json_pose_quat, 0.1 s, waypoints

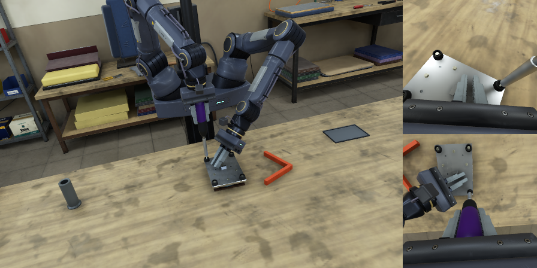R 472 -87 207, 1 0 -100, 0 -100 0, 32. L 529 -66 44, 25 -68 -69, -94 -35 0, 9. Base. Camera 1398 -246 688, -85 14 -50, 23 97 -12
{"right": {"position": [0.472, -0.087, 0.207], "rotation": [0.001, -1.000, 0.000, -0.003], "gripper": 0.032}, "left": {"position": [0.529, -0.066, 0.044], "rotation": [0.224, 0.755, -0.526, 0.322], "gripper": 0.009}, "base": [0.000, 0.000, 0.000]}

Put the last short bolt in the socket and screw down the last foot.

{"right": {"position": [0.473, -0.087, 0.204], "rotation": [0.004, -1.000, 0.000, 0.000], "gripper": 0.000}, "left": {"position": [0.528, -0.065, 0.042], "rotation": [0.224, 0.755, -0.526, 0.320], "gripper": 0.010}}
